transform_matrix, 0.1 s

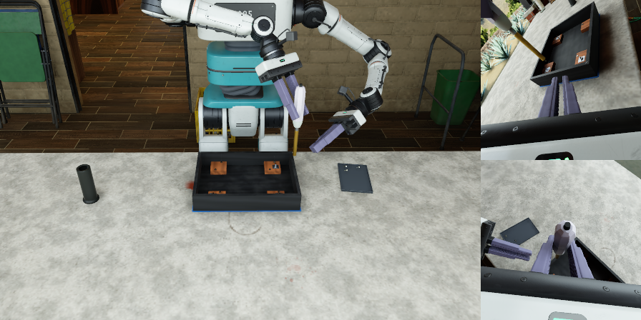R 510 147 252, 50 40 -77, 63 -78 0, 28. L 442 222 94, 51 -75 -42, -83 -29 -48, 9. Base. Camera 1538 -31 781, -83 1 -56, 1 100 0
right matrix: 0.596 0.627 0.502 0.510 0.481 -0.779 0.401 0.147 0.643 0.003 -0.766 0.252; gripper: 0.028
left matrix: -0.242 -0.827 0.507 0.442 -0.593 -0.287 -0.753 0.222 0.768 -0.483 -0.421 0.094; gripper: 0.009
base: 0.000 0.000 0.000

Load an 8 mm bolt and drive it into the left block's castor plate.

right matrix: 0.583 0.647 0.491 0.549 0.497 -0.762 0.415 0.119 0.643 0.002 -0.766 0.245; gripper: 0.000
left matrix: -0.352 -0.798 0.490 0.441 -0.645 -0.172 -0.745 0.227 0.678 -0.578 -0.454 0.092
